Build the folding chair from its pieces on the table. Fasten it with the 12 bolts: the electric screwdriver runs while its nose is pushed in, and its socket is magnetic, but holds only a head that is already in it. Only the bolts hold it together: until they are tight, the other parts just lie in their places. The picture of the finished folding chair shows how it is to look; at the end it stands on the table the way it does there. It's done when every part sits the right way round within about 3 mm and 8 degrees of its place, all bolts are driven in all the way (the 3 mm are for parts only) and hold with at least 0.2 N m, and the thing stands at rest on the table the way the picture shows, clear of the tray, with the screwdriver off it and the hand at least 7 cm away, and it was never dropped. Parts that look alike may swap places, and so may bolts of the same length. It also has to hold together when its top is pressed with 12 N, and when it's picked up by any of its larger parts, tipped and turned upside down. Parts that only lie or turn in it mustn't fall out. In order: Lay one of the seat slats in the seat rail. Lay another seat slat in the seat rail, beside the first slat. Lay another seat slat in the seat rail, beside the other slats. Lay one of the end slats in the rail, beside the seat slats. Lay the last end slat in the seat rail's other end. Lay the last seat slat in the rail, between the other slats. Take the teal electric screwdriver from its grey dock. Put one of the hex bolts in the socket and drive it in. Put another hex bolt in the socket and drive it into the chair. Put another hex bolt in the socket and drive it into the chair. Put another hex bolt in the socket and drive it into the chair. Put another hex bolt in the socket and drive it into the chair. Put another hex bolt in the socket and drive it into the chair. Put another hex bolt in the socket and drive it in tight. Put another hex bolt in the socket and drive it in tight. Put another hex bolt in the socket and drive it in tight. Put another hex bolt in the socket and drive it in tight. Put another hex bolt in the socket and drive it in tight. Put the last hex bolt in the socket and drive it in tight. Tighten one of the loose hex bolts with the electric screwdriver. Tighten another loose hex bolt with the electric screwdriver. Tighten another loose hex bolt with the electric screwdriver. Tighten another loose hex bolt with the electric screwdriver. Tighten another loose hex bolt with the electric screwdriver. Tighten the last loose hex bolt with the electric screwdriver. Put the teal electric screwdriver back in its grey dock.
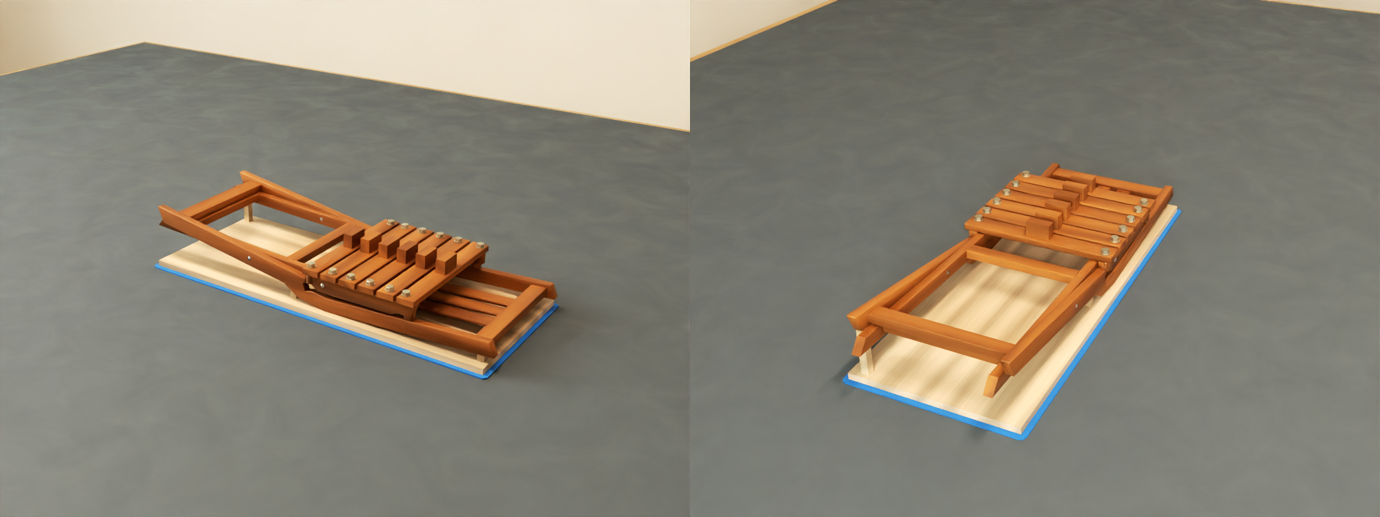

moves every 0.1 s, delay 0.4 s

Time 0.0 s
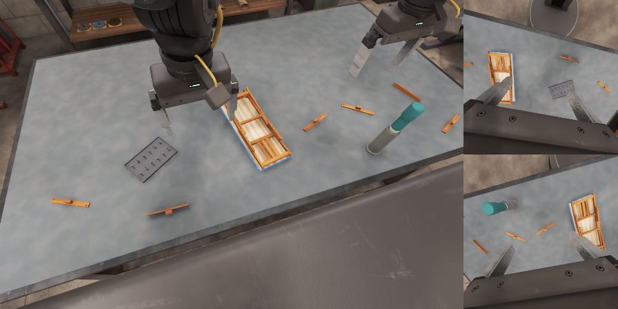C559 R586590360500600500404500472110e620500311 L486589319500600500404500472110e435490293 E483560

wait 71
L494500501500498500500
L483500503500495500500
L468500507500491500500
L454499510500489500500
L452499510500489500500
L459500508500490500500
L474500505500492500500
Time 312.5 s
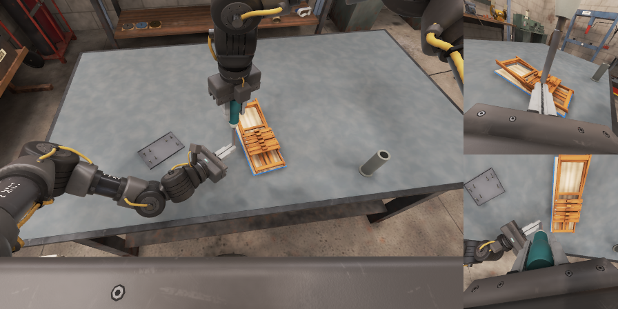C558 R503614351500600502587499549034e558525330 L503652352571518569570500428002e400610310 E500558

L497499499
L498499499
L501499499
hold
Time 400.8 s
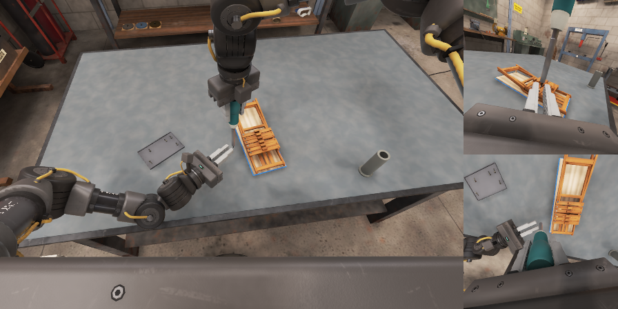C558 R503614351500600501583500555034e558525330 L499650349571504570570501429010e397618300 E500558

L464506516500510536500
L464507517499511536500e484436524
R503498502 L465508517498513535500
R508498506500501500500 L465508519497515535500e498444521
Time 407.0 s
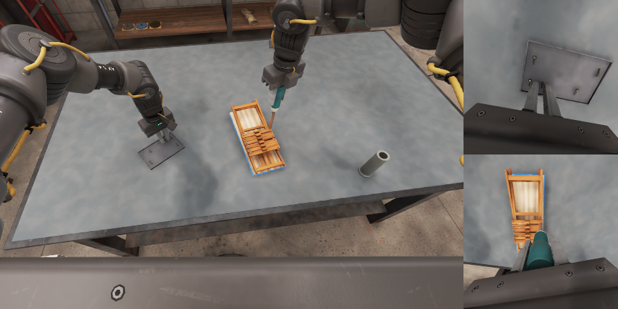C558 R538630381500600501587500549034e572537333 L438676377500600500424500435012e417564334 E500558

R500501500
R500501499
hold
R501502498
hold
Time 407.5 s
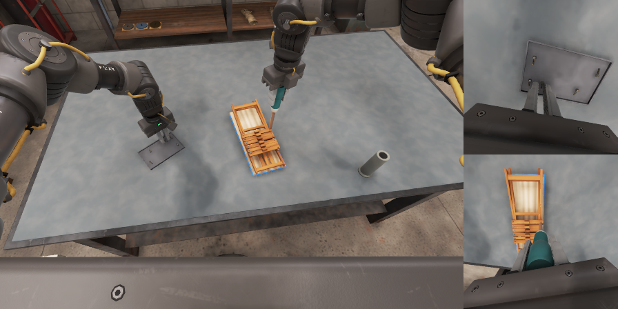C558 R538630381500600501587500549034e573538333 L438676377500600500424500435012e417564335 E500558

hold
hold
hold
hold
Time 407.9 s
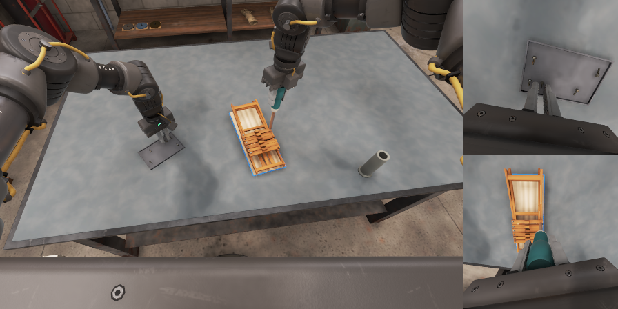C558 R538630380500600502587499549034e573537333 L438676377500600500424500435012e417564335 E500558

hold
L500500500
hold
hold
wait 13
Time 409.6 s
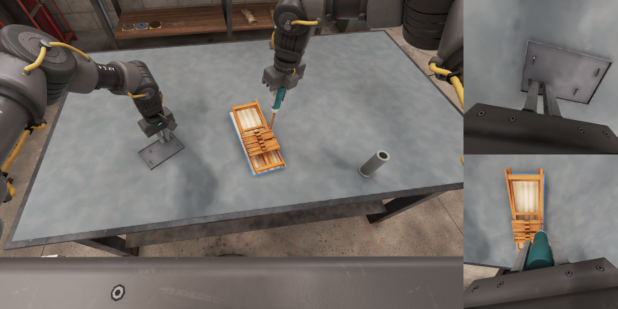C558 R538630380500600502587500549034e573537333 L438676377500600500424500435012e417564335 E500558

R500500500
R500498500
R500498500
R500497501
hold
R500499501
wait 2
R500500500
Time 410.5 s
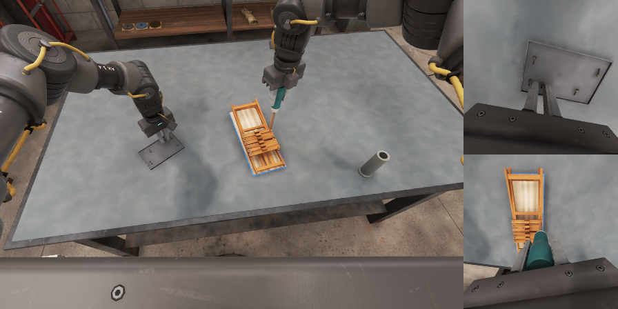C558 R538630380500600501587500549034e573537333 L438676377500600500424500435012e417564334 E500558

R500500500
R500500500
R500500500
R500501500
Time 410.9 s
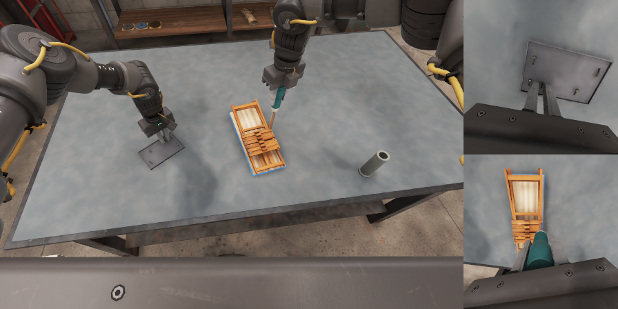C558 R538630381500600501587500549034e573537333 L438676377500600500424500435012e417564334 E500558

R500501500
R500500499
R500499498
R501499497
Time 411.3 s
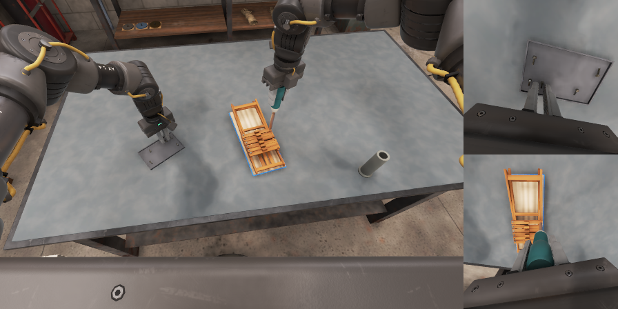C558 R538630381500600501587500549034e573538333 L438676377500600500424500435012e417564334 E500558

hold
hold
R500499500
hold
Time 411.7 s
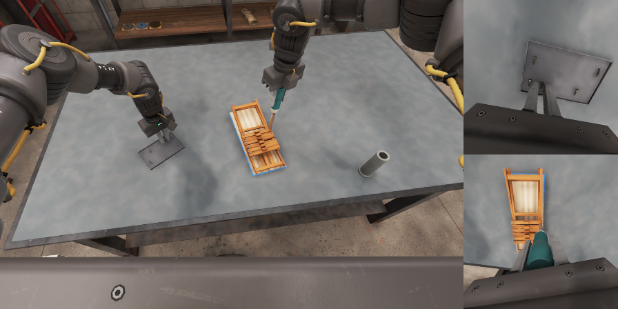C558 R538631380500600501587500549034e573538333 L438676377500600500424500435012e417564334 E500558

hold
hold
hold
hold
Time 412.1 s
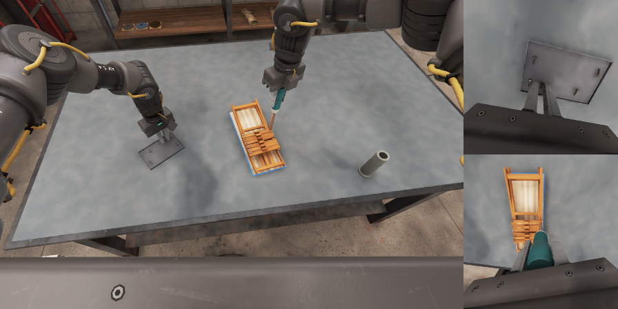C558 R538631380500600501587500549034e573538333 L438676377500600500424500435012e417564334 E500558

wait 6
R500499499
R500500498
hold
R499500499
R499500499
hold
R500500500
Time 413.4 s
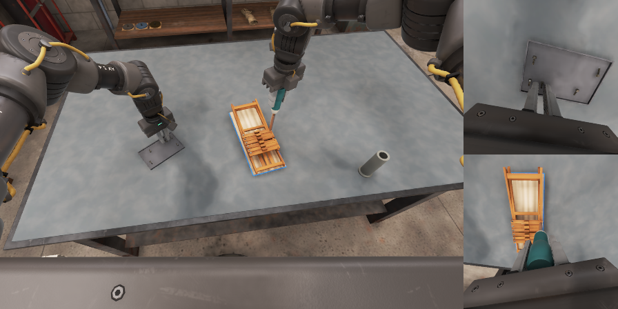C558 R539631380500600501587500549034e573538333 L438676377500600500424500435012e417564334 E500558

R500500500
hold
R500500499
hold
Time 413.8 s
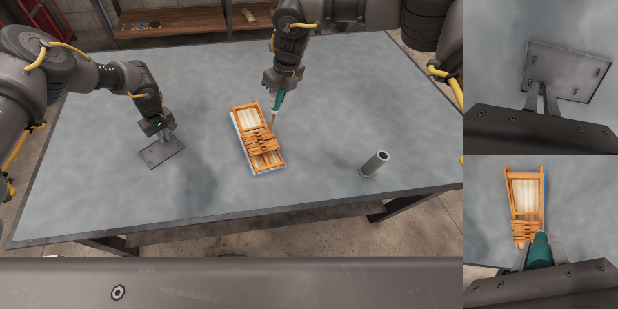C558 R538632380500600501587500549034e573538333 L438676377500600500424500435012e417564334 E500558

hold
hold
hold
hold
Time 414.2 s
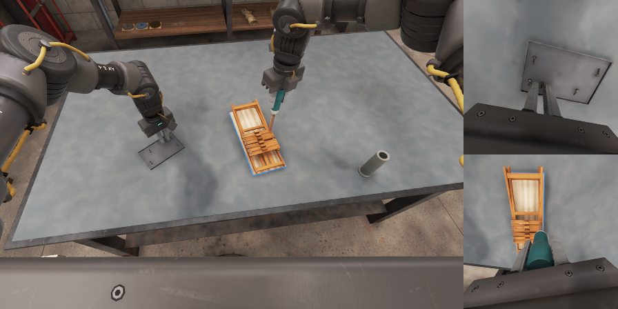C558 R538632380500600501587499549034e573538333 L438676377500600500424500435012e417564334 E500558

hold
hold
hold
hold
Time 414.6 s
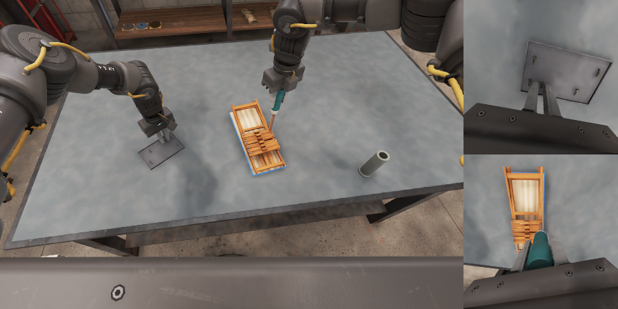C558 R538632380500600501587499549034e573538333 L438676377500600500424500435012e417564334 E500558

hold
hold
hold
hold
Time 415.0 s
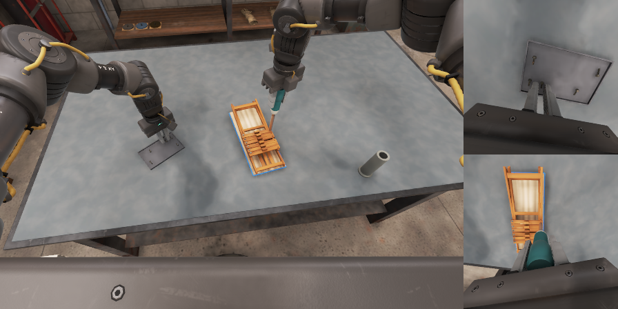C558 R538632380500600501587499549034e573538333 L438676377500600500424500435012e417564334 E500558

hold
hold
hold
hold
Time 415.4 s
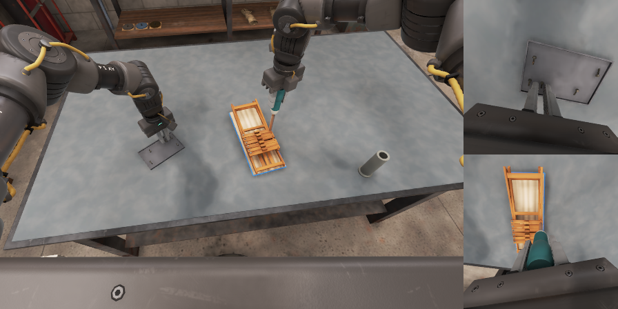C558 R538632380500600501587499549034e573538333 L438676377500600500424500435012e417564334 E500558

hold
hold
hold
hold
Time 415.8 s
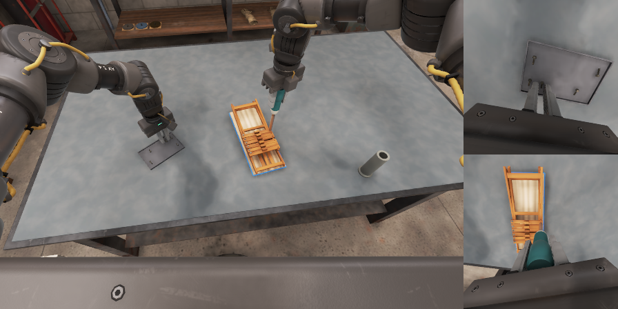C558 R538632380500600501587500549034e573538333 L438676377500600500424500435012e417564334 E500558

hold
hold
hold
hold
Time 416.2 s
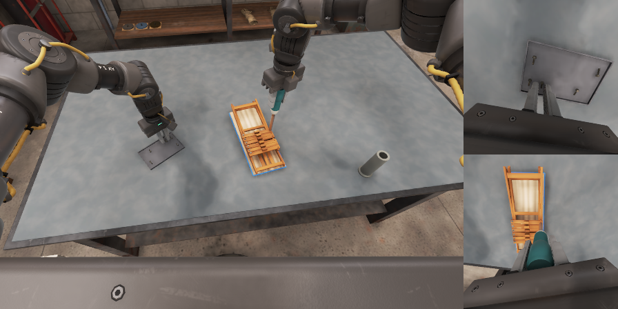C558 R538632380500600501587500549034e573538333 L438676377500600500424500435012e417564334 E500558

R500499500
R500498501
R500498502
hold
R500499500
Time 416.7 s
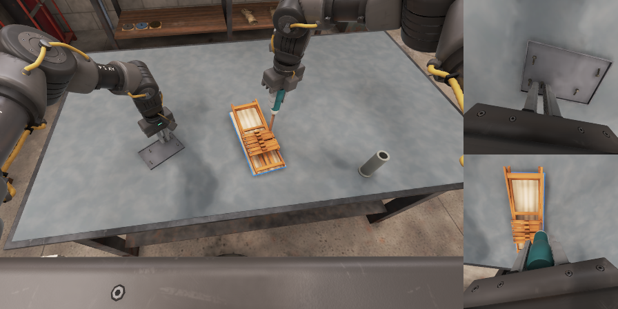C558 R538632380500600501587500549034e573538333 L438676377500600500424500435012e417564334 E500558

R500500498
R501500499
hold
R500499501
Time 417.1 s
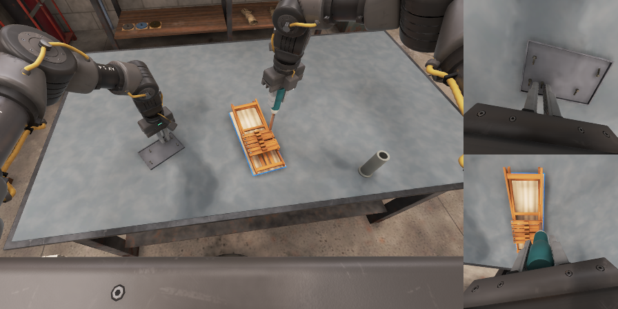C558 R538631380500600501587500549034e573538333 L438676377500600500424500435012e417564334 E500558

R499499501
R499499500
R501500498
R501500499
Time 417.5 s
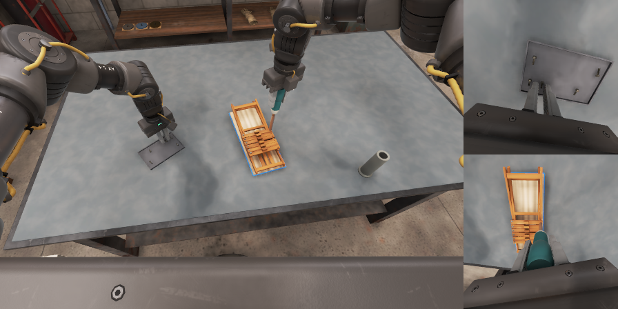C558 R538632380500600501587500549034e573539333 L438676377500600500424500435012e417564334 E500558

hold
R500499500
R499499500
hold
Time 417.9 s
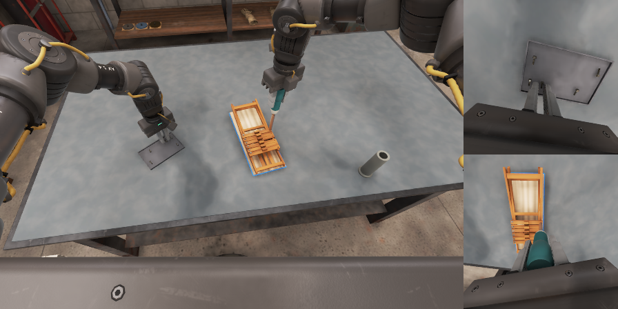C558 R539632380500600502587500549034e574539333 L438676377500600500424500435012e417564334 E500558

R500500499
hold
hold
hold
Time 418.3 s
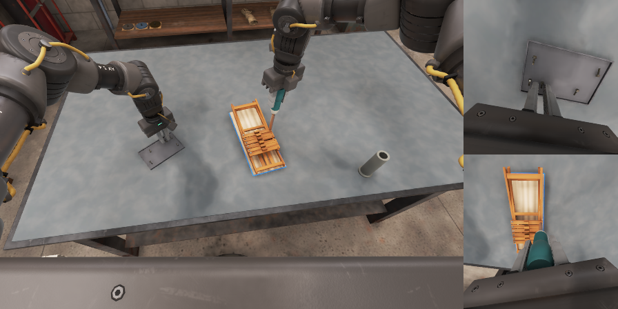C558 R538632380500600501587500549034e573539333 L438676377500600500424500435012e417564334 E500558

R500500500
hold
hold
hold
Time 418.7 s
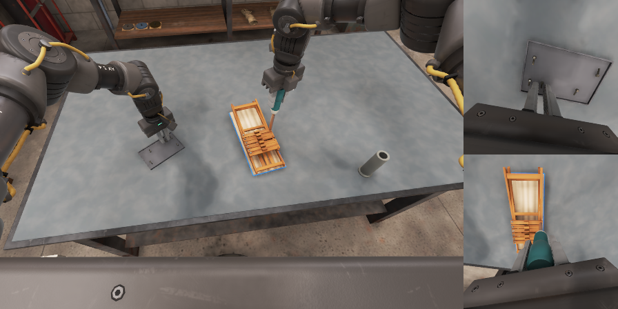C558 R538632380500600501587500549034e573539333 L438676377500600500424500435012e417564334 E500558

hold
hold
hold
hold
hold
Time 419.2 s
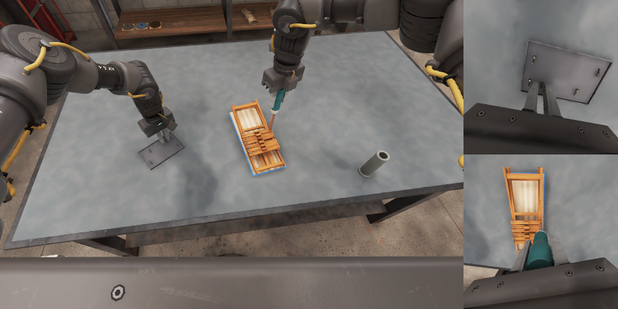C558 R538632380500600501587500549034e573539333 L438676377500600500424500435012e417564335 E500558

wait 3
R500501499e499498499
R500503499 L500500500500500500488
R500504499
R500504500
R500505500
hold
R500504500
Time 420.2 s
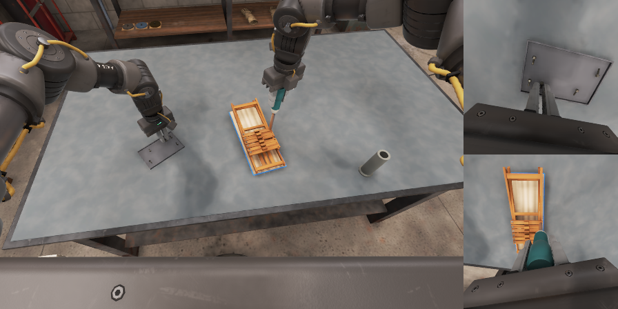C558 R538631380500600502587499549034e573537333 L438675377500600500424500435002e417563335 E500558

R500504500
hold
hold
L500496500
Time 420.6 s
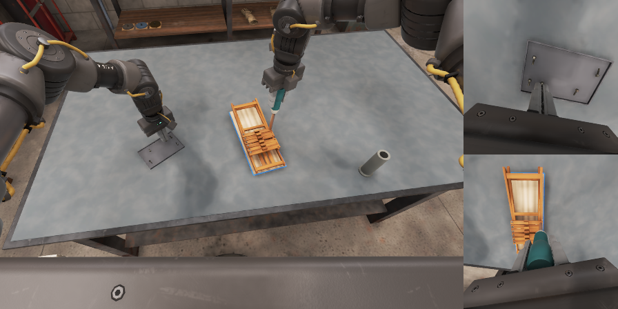C558 R538631380500600501587499549034e573538333 L438675377500600500424500435002e417563335 E500558

R500504500 L501490500
L507482498503495497500
L516477493507488492500
L527477489510480486500
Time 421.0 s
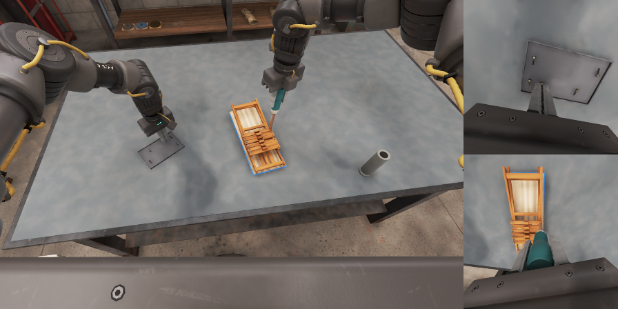C558 R538632380500600501587500549034e572538333 L438675377500600500424500435002e417563335 E500558

L535482486512475481500
L539487485512472478500
R501504500 L540490485511472475500
R501504499 L540493485509473474500
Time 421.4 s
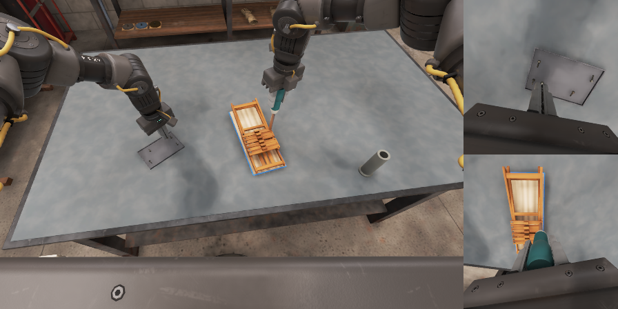C558 R538632380500600501587500549034e572538333 L443667375509599508434512426002e407557333 E500558

L542497484508474472500
R500504499 L543498484507475471500
L544498483506476469500e484546479
L544498483504478468500
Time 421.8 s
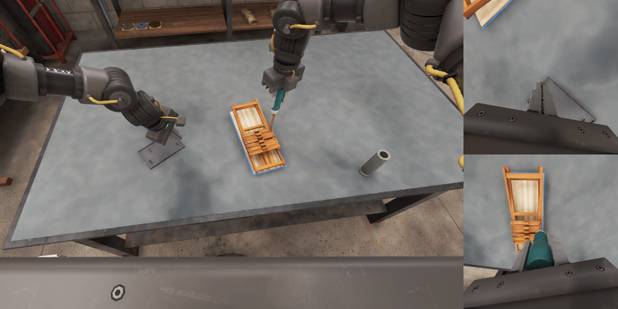C558 R539632380500600501587500549034e573538333 L458662369532590530474539412002e391563326 E500558

L544498483503480467500
L545499485502482466500
R500504500 L545499487501484465500
L544498488500486464500
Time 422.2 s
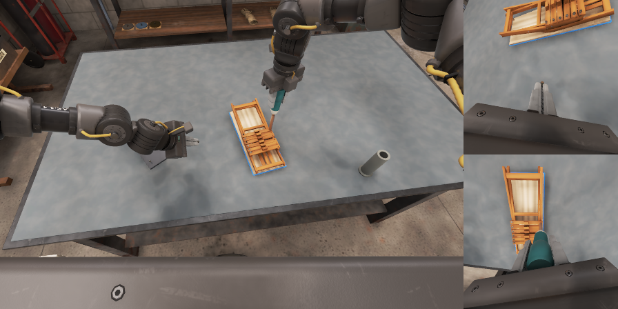C558 R538632380500600502587499549034e573538333 L473661363549573547515546413002e385575320 E500558

L543497487499488463500
R501504500 L535495488500490467500e528551476
L528494489500493472500
L517493493500496482500
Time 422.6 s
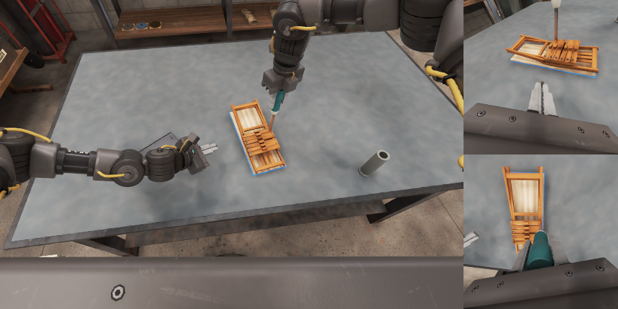C558 R538633380500600501587499549034e573539334 L492660356565544562557526422002e389603309 E500558

L508493496500499491500
R500504499 L502495499
L500498499
R500505499
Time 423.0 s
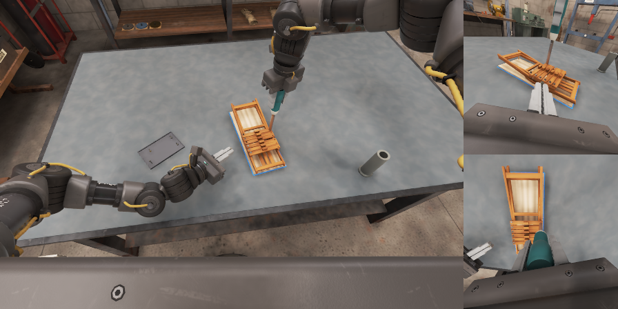C558 R538633381500600501587500549034e573538334 L502658353570521568569503428002e396616302 E500558

hold
L501500500
hold
hold
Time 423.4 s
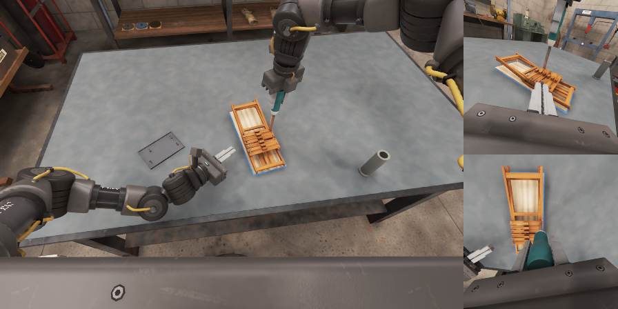C558 R539633380500600502587499549034e573539334 L503656352571518569570500428002e397618301 E500558

hold
hold
hold
hold
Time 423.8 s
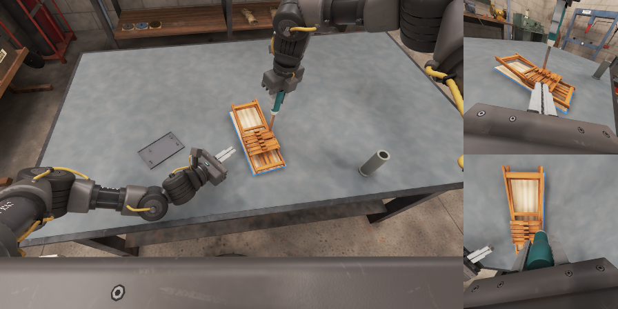C558 R538633380500600502587499549034e573539334 L503656352571518569570500428002e397618301 E500558

hold
hold
hold
hold
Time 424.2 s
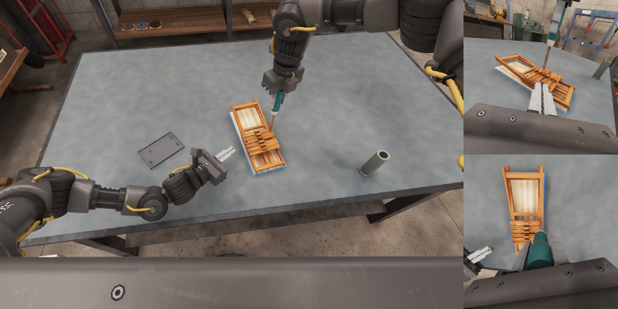C558 R538633380500600502587499549034e573539334 L503656352571518569570500428002e397618301 E500558

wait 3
R501503500
R501500500
R501498500
R500501499
R500504499
R500505500
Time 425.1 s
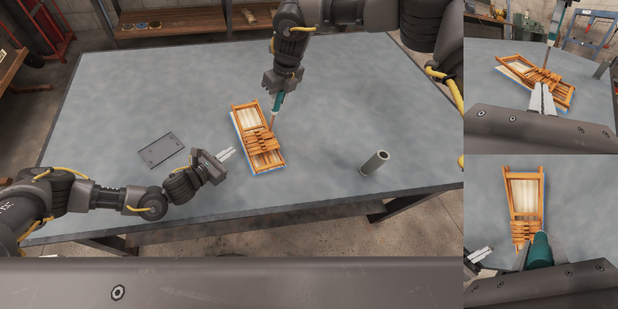C558 R538633380500600502587499549034e573539334 L504656352571518568570500428002e397618301 E500558

R500506500
hold
R500504500
R500501500500499500500
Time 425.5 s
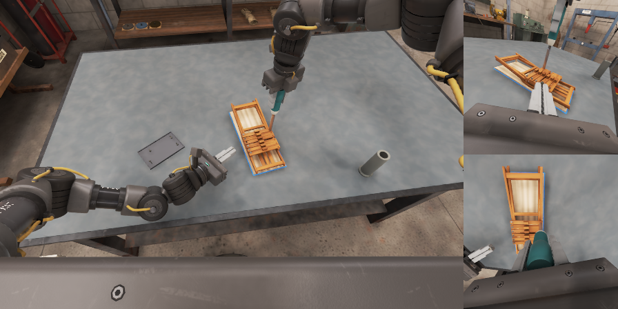C558 R538633380500600502587499549034e573538333 L503656352571518568570500428002e397618301 E500558

R500498501500496500500
R500497500500496500500
R500497500
R500495500500499500500
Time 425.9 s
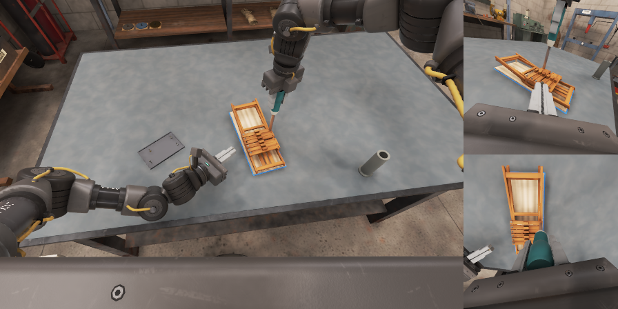C558 R538633380500600502587499549034e573539334 L503656352571518569570500428002e397618301 E500558

R499493500
hold
hold
R500499500
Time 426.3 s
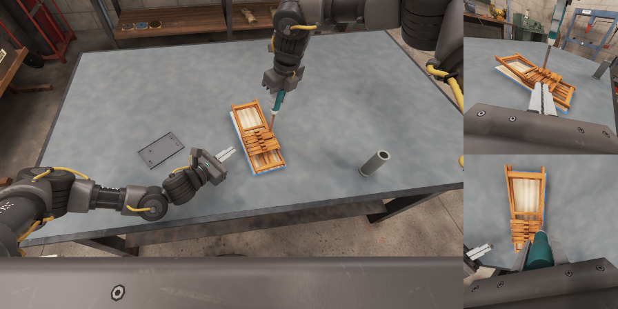C558 R538632380500600501585500553034e573538333 L503656352571518568570500428002e397618300 E500558

hold
hold
hold
hold
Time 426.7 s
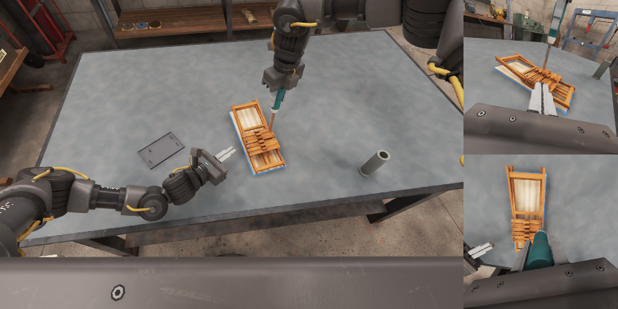C558 R538631380500600501585500553034e573537333 L503656352571518568570500428002e397618301 E500558

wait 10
R499492499
R498480497
R491469491
R480464481500501500500
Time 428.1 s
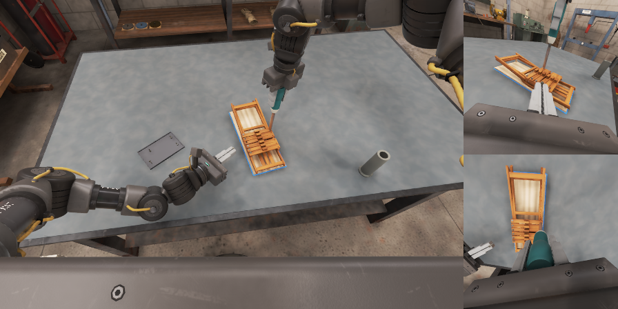C558 R538631380500600501585500553034e572537333 L503656352571518568570500428002e397618300 E500558

R467467470500502500500
R459474464
R455482461500501500500
R454486461
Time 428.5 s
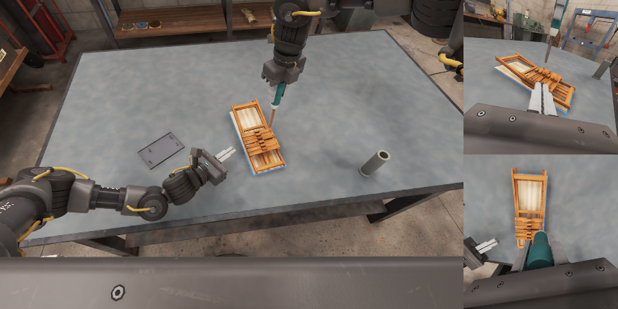C558 R535621377499600501585500553034e573530331 L503656352571518568570500428002e397618300 E500558

R456490463499501500500
R460493466499502500500e475493497
R468497473
R478501480
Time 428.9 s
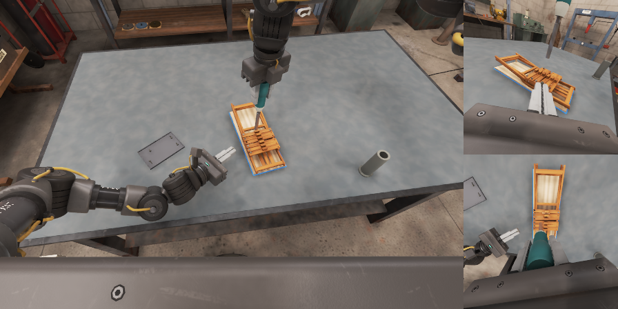C558 R518613363500600502586499551034e568524330 L504656352571518568570500428002e397618300 E500558

R488504488
R495507494500501500500
R498506498
R500504500
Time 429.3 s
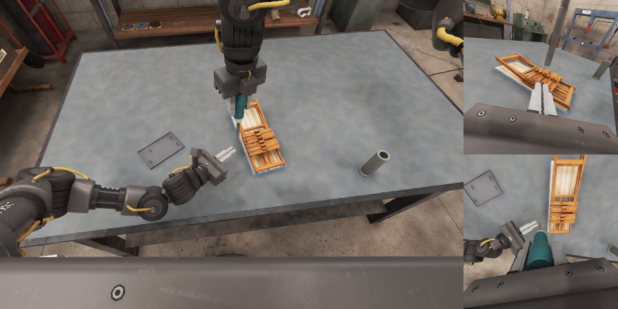C558 R506612353500600501587499550034e561523329 L504656352571518568570500428002e397618301 E500558

hold
hold
hold
hold
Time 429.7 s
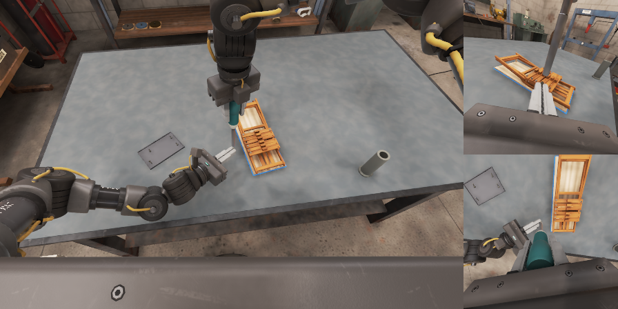C558 R503614351500600501587499549034e558524330 L503656352571518568570500428002e397618300 E500558

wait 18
L500497499
L500494499
L500492500
L500493500
L500494500
